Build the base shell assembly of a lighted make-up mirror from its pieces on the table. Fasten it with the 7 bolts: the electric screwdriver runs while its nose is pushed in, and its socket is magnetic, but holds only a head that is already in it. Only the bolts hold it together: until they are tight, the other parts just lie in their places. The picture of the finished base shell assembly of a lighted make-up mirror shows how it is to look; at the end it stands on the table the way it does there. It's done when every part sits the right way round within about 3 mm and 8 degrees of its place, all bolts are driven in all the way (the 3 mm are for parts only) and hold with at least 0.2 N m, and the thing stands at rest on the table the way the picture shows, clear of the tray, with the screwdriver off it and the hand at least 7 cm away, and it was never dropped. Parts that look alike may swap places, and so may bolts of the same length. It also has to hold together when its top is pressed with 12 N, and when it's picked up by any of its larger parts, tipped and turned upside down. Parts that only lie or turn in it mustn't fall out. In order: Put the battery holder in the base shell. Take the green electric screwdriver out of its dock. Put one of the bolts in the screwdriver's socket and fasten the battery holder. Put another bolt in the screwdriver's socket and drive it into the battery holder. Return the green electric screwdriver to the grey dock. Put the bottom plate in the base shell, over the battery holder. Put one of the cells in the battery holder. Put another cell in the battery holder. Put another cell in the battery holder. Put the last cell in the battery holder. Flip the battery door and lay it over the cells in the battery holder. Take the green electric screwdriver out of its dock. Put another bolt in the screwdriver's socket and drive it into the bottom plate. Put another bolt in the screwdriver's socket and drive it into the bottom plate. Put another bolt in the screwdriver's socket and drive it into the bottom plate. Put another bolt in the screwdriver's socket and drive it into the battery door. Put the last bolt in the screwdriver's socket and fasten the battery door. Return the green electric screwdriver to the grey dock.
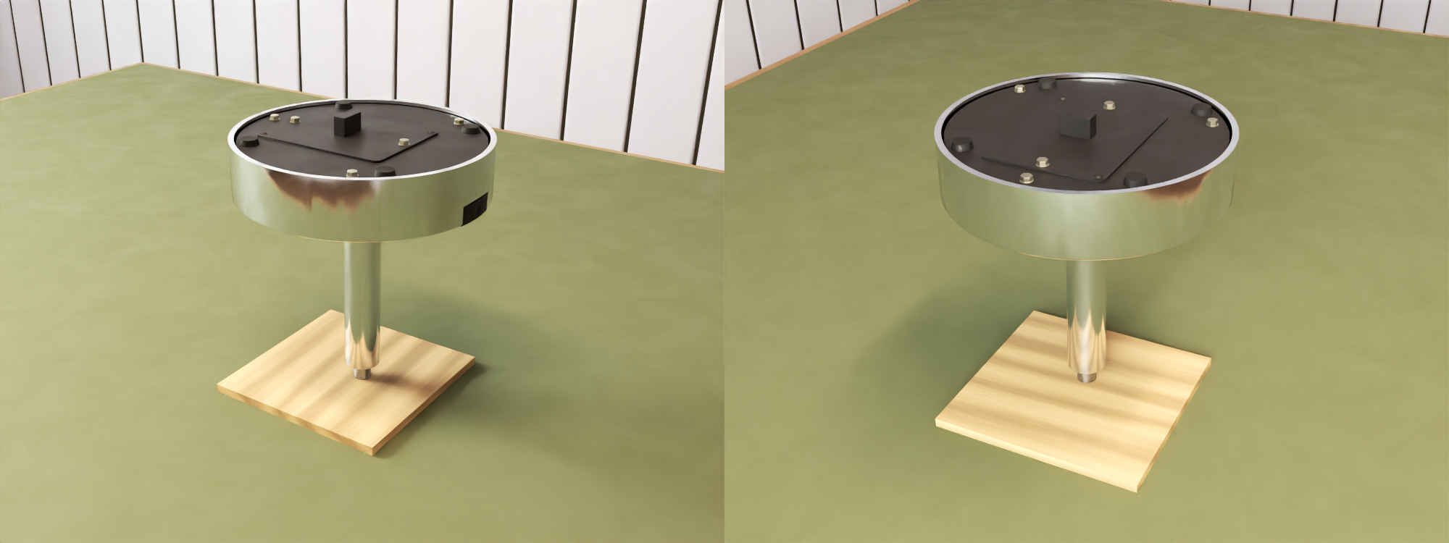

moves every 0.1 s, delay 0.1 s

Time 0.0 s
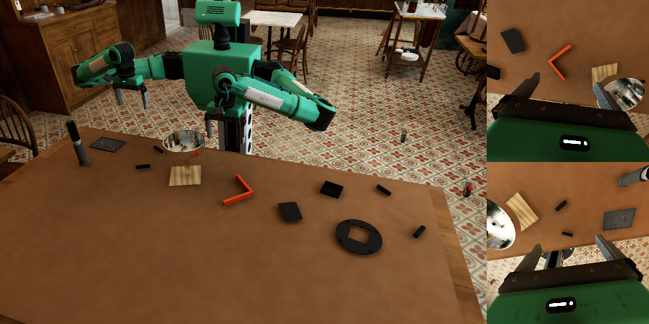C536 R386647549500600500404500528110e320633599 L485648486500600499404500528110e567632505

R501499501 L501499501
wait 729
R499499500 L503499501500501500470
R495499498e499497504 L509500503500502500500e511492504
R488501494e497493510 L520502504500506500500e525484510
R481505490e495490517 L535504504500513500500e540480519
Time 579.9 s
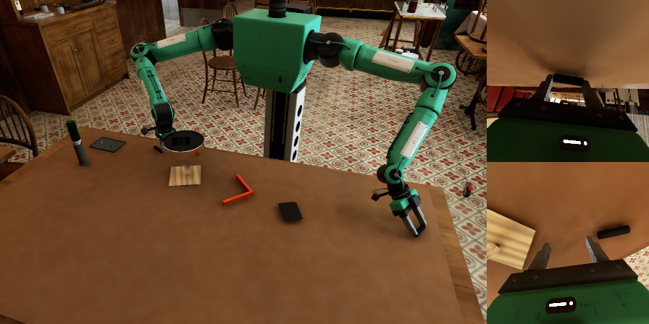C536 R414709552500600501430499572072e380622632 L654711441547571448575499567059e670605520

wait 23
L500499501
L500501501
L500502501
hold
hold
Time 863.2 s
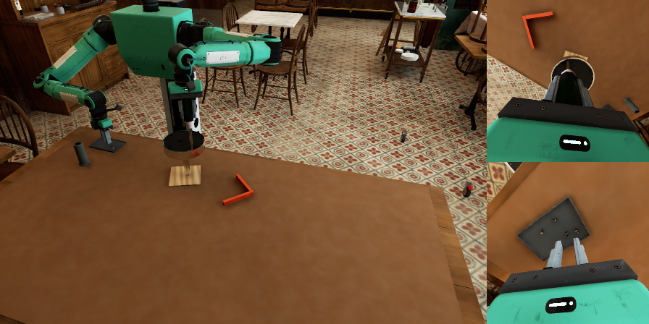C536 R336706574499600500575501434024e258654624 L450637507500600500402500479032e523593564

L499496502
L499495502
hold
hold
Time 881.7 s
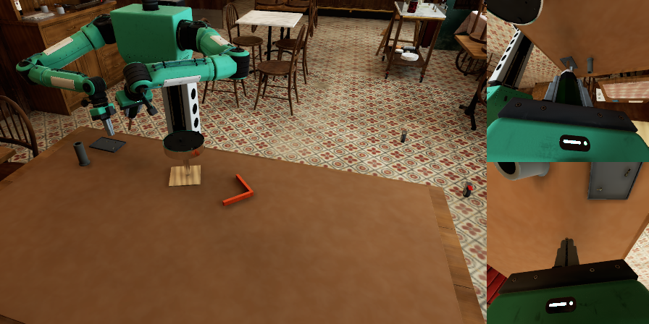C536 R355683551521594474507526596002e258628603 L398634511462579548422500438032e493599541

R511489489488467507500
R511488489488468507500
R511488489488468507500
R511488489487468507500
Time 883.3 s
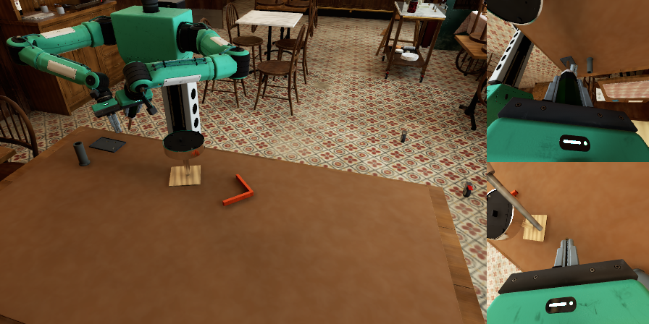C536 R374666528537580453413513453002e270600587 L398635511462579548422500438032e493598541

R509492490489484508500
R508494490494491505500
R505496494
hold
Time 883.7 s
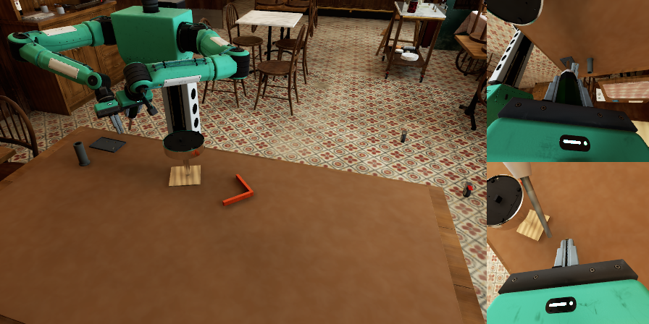C536 R378664524539578451421500438002e273596585 L398635510462579548422500438032e493598541

R499499502500500500500
hold
hold
R500499501
hold
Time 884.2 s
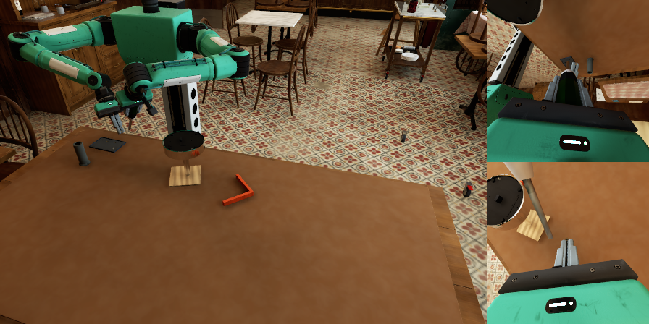C536 R378664524539578451421500438002e273596584 L398634510462579548422500438032e493598541

hold
hold
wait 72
L500498501501498499500
L500498502503493496500
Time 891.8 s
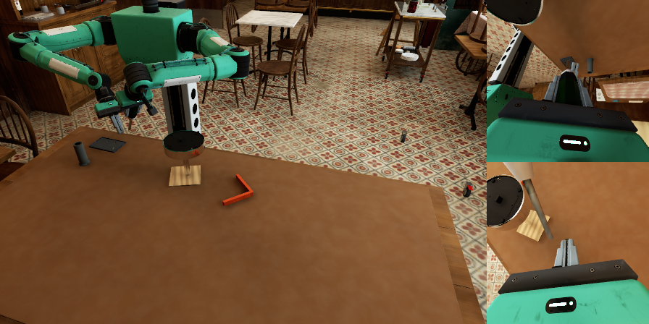C536 R378664524539578451421500438002e273596584 L398635510462579548422501437032e493598541

L500498502505489493500
L499498502506487492500
L499498501506487492500
L499498501506488493500
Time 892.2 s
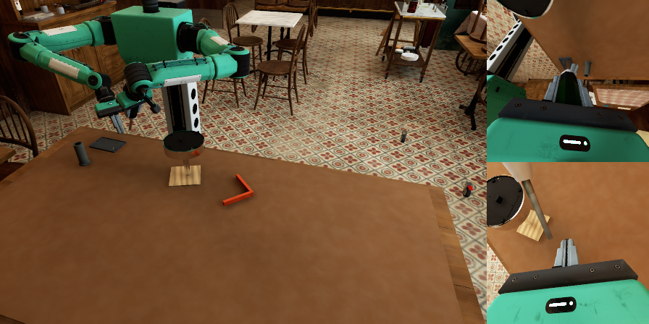C536 R378664524539578451421500438002e273596584 L398635511462579548434512426032e493597541

L500497501505490494500
L500497502503494496500
hold
hold
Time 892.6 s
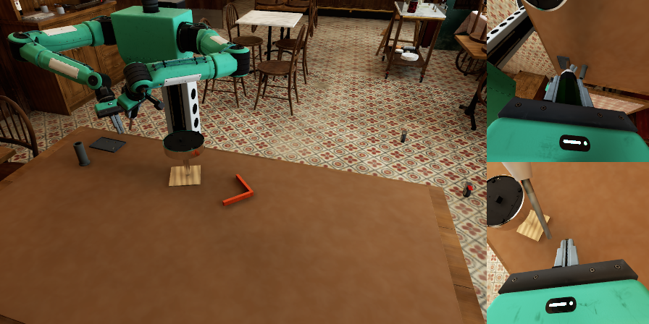C536 R378664524539578451421500438002e273596584 L398634511462579548444522420032e493596542

L499498501
hold
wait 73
R502499503
R506500506
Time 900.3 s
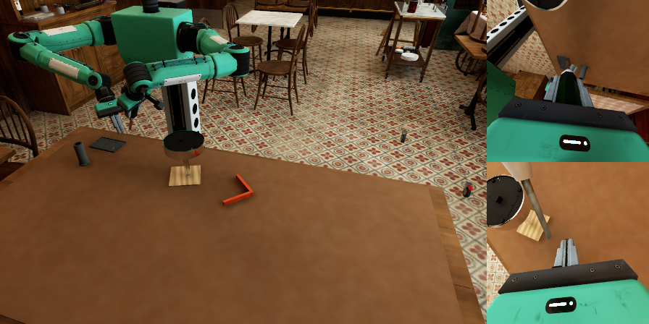C536 R379664524539578451421500438002e274596584 L398635510462579548444522420032e493596541

R512500509499500499500
R516499511 L500498502500500501500
R514497510
R509497506 L500498501
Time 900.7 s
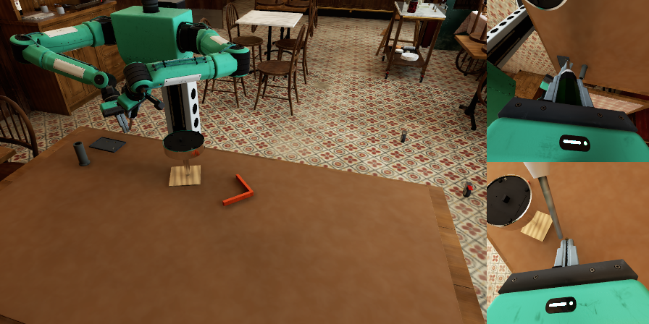C536 R384664527539577450421500438002e277598582 L398635511461579548444521420032e493596542

R504498502
R501498501
hold
hold
hold
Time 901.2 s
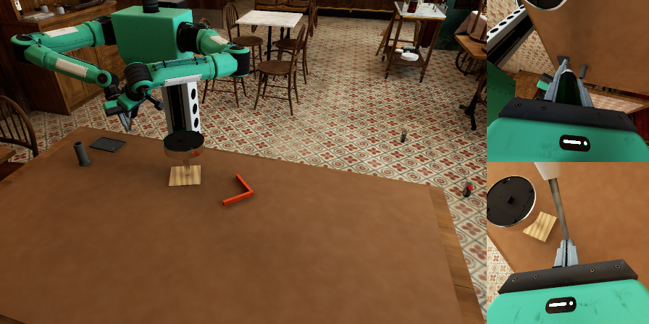C536 R385664528539578450421500438002e277598582 L398634510461579548444521420032e493596542

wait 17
R499498502
hold
R499498501
R500497500
R500496500
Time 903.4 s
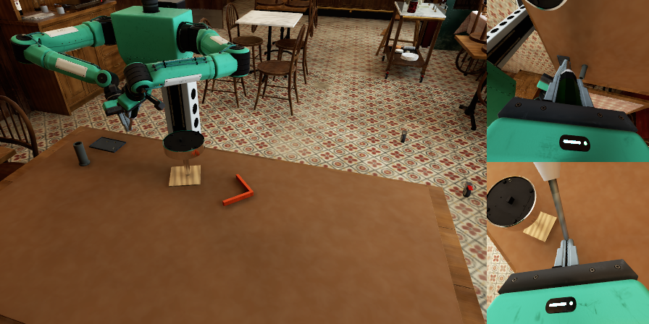C536 R385663527539577450421500438002e277598582 L398635510461579548444521420032e493596542

hold
hold
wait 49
R500499501500500499515
R500499501500500499510
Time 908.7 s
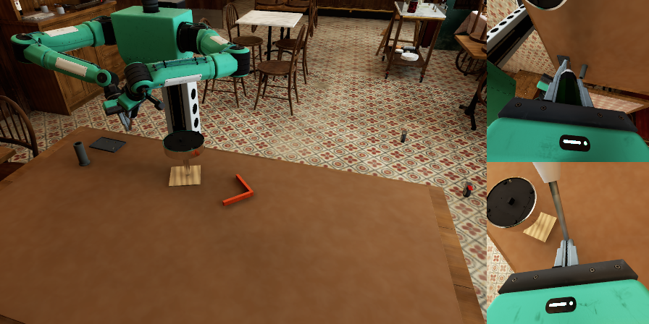C536 R385663527539577451421500438014e277597582 L398634510461579548444521420032e493596542

L499498502
hold
R498501503 L501496500
R496506506 L503492498
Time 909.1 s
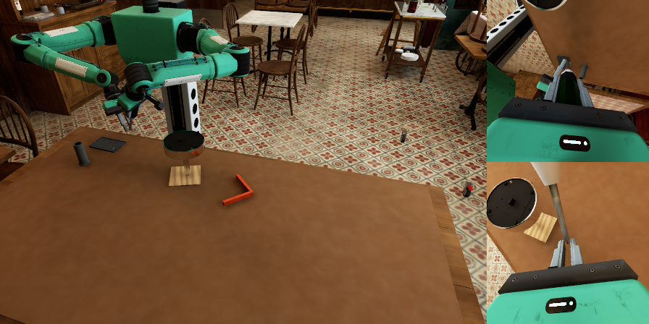C536 R385663527540577451421501438012e277598582 L398634510462579548444521420032e493596542

R493510510501502499500 L508488498499500499500
R488511515505508496500 L517486503496500497500
R485510518510515493512 L527486511493500494500e520487511
R486508517514522490500 L536487518490500492500
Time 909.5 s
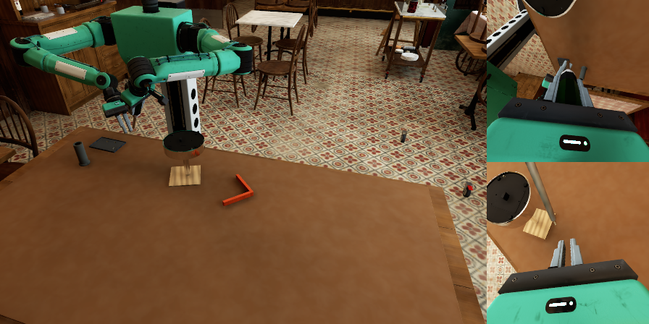C536 R381668532538579452415510448013e273603585 L405630511465583543445519419032e498593545

R488507515516526489500 L541490523487501490500
R488507514517527488500 L543493526486501488500
R487507513516527488500 L543495528486500488500
R487507513515528489500 L542499529487500488500
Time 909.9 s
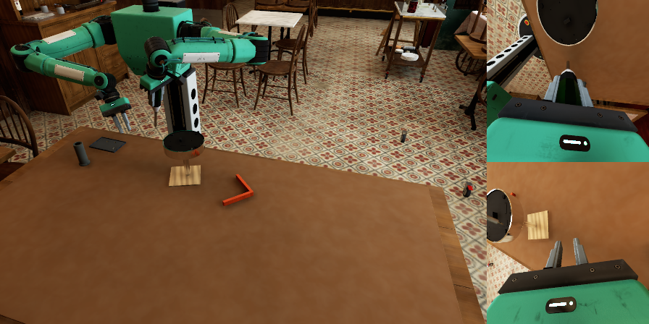C536 R375672538534584458407535495024e269611589 L426627523481596522447510415032e514588556

R487507513515528490500 L541502529487500488500e530496528
R487508513515528490500 L540505529486500488500
R487509513515529491500 L536507527487500489500
R488508513514529491500 L529511523491500492500
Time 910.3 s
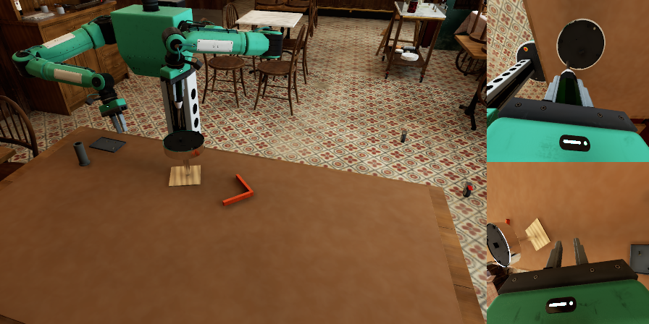C536 R370675543530588463418543536024e266618593 L440630533496600505448502414032e527588568

R488508513514530492500 L520512516495501495500
R487509513514530492500 L509510508
R487509511513530492500 L501506503500500499500
R487510511512530493500
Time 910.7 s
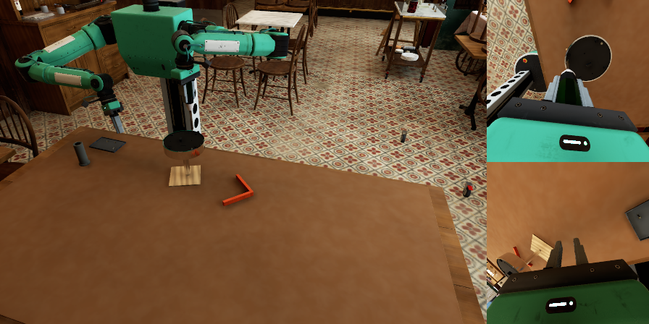C536 R365679548526591469448540576024e263626597 L446635537500600501448501415032e531591573

R488509512512531494500 L499499502
R488509512512531494500e497512506
R488509512511531495500 Le499499499
R488510512511532495500
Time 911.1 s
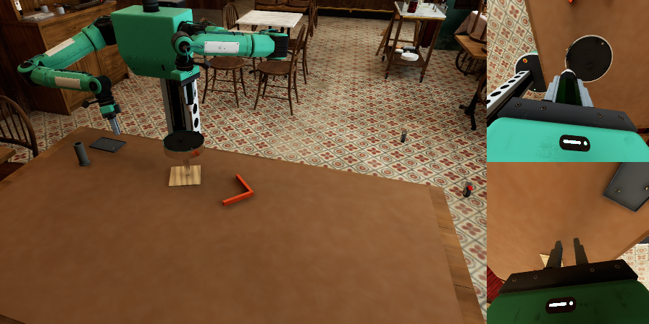C536 R360683552521594474491528596024e262631600 L446635537500600501448501415032e531592573

R488509511511532495500
R487510511510532496500
R487509511510532497500
R488510512509532497500
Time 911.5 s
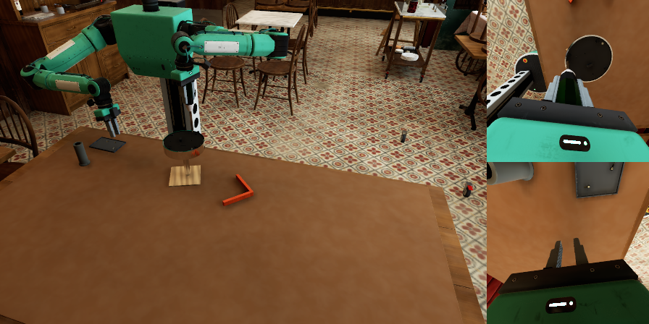C536 R355687557516597481539512591024e261637604 L446635537500600501448501415032e531591573

R489511512509532498500
R489511512509533498500
R488512511508533499500
R488513511507533500500
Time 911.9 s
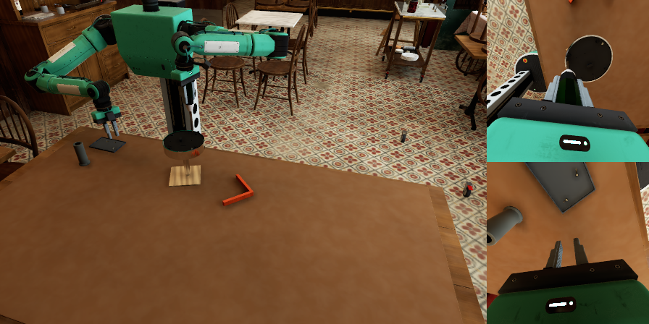C536 R350693561511599487577500563024e261643609 L446635537500600501448501415032e531591573

R489512511507533500500
R489512511507533500500
R489512510506533501500
R490512510506533502500
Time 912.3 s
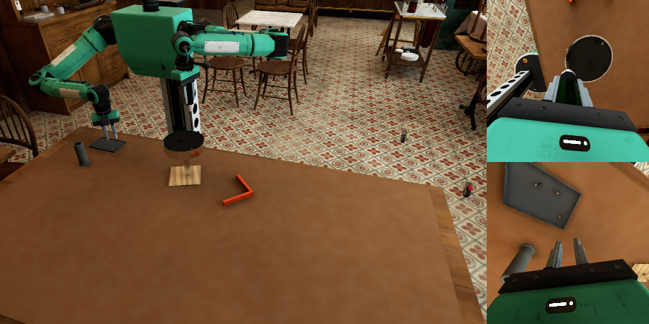C536 R345698566505600493598496519024e261649613 L446635537500600501448501415032e531591573

R491512509505533502500
R492512508504531502500
R492512508504525502500
R493512507503516502500
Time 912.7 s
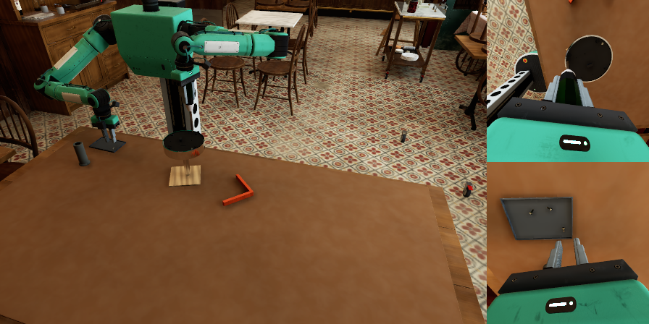C536 R342704569500600500596500472024e263655617 L446635537500600501448501415032e531591573

R495510506501508501500e498503503
R497505504
hold
hold
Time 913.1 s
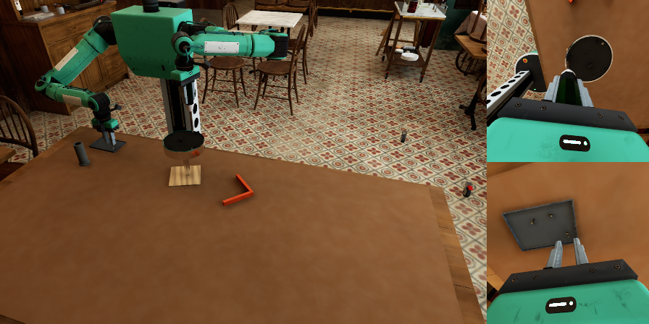C536 R341706570500600500595500468024e262656618 L446635537500600501448501415032e531591573

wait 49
L499498501
L500499500
L501499500
hold
